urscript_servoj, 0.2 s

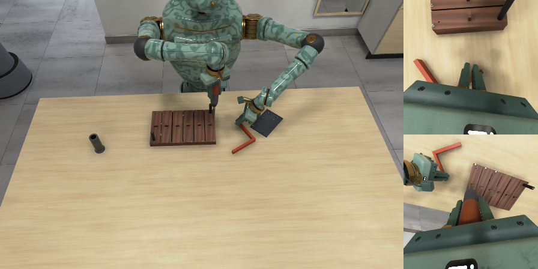R joints 128 3 -89 77 -110 120 5, 503 40 265, 1 -1 -100, 50 -87 1, 34. L joints 126 48 -131 110 -68 47 -83, 492 158 53, -4 -51 -86, -96 26 -11, 7. Torso joints 191. Base. Camera 1361 -21 1190, -58 0 -82, 2 100 -1
servoj([2.2350, 0.0498, -1.5531, 1.3447, -1.9139, 2.0969, 0.0821]) # right
rq_move(176) # right
servoj([2.1910, 0.8400, -2.2848, 1.9213, -1.1881, 0.8191, -1.4429]) # left
rq_move(238) # left
set_torso([0.191])
set_base([0.000, 0.000, 0.0000])

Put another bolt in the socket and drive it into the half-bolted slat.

servoj([2.2708, -0.0247, -1.5171, 1.3230, -1.8985, 2.1232, 0.1335]) # right
rq_move(255) # right
servoj([2.2312, 0.9429, -2.2775, 1.9779, -1.4325, 1.0010, -1.4612]) # left
rq_move(235) # left
set_torso([0.188])
set_base([0.000, 0.000, -0.0002])
